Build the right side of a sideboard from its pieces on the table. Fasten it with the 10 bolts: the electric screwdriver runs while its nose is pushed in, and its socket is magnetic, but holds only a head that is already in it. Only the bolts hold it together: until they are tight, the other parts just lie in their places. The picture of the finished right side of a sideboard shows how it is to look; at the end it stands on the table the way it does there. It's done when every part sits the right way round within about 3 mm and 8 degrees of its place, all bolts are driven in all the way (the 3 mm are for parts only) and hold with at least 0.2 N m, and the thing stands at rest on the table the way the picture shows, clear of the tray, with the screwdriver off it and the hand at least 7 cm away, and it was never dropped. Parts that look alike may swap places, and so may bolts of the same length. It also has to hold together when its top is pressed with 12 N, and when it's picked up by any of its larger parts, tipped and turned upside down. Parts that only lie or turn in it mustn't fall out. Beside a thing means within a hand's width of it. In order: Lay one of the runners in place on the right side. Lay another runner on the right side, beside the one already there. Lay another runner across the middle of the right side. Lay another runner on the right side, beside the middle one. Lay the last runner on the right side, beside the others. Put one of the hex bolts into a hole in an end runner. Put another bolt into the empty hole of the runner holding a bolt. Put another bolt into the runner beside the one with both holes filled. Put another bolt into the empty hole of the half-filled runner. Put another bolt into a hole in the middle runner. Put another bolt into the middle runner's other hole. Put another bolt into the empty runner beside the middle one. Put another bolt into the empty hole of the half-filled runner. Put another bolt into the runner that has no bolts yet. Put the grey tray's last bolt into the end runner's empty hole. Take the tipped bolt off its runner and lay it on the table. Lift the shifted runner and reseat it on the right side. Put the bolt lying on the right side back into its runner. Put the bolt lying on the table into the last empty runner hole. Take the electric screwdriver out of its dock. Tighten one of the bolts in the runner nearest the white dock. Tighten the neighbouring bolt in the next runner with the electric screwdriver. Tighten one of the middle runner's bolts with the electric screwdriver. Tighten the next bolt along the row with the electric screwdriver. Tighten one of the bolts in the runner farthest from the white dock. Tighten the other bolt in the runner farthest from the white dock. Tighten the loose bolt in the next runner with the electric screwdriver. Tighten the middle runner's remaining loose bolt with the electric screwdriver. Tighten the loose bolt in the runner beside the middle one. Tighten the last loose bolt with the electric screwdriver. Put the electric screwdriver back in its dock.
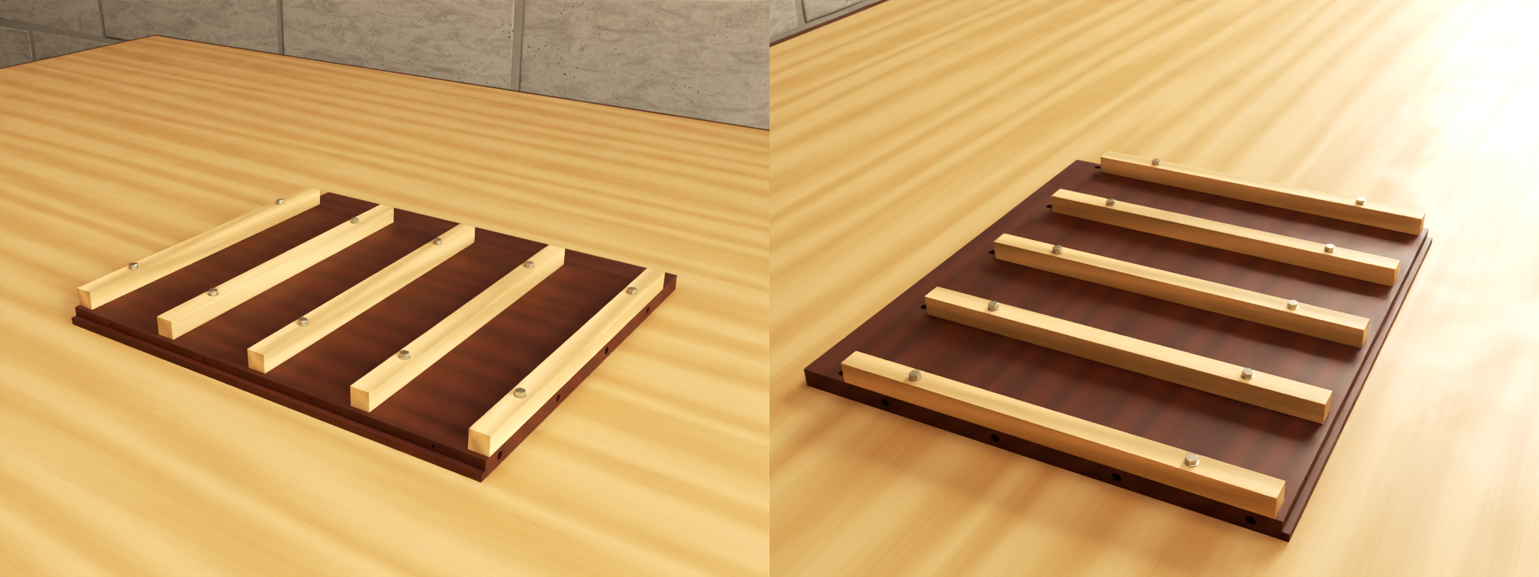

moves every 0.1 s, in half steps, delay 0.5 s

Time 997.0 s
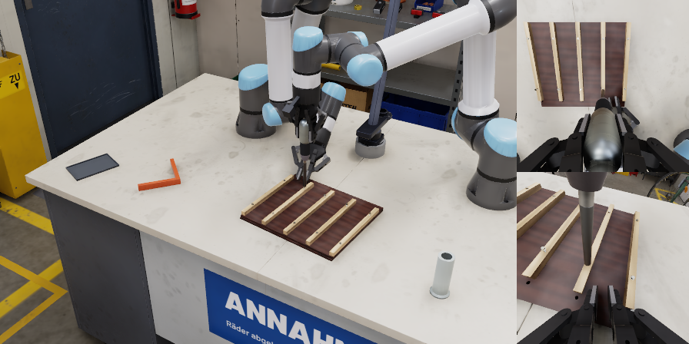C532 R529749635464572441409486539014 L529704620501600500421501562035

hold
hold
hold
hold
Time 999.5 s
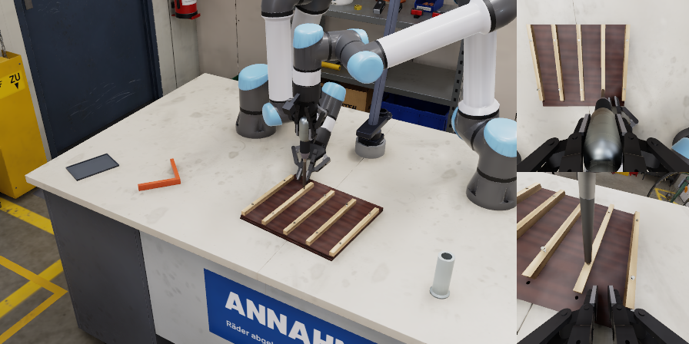C532 R529749635464572441409486539014 L529703620500600500421500562035

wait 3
L500502500
L499506498
L497508499
L497508499
L499510498
L499512498
L500510500
L502510499
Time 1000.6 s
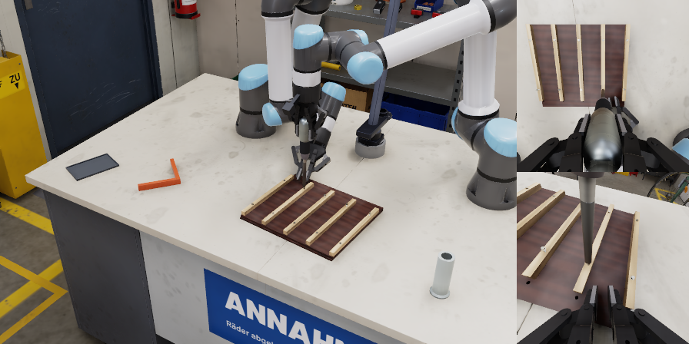C532 R529749635464572441409486539014 L529704620500600500421500562035

hold
L500508500
hold
hold
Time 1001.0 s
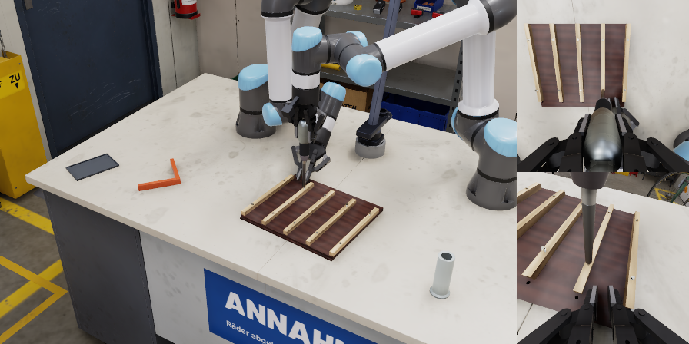C532 R529749635464572441409486539014 L529705620500600501421500562035

hold
hold
hold
hold
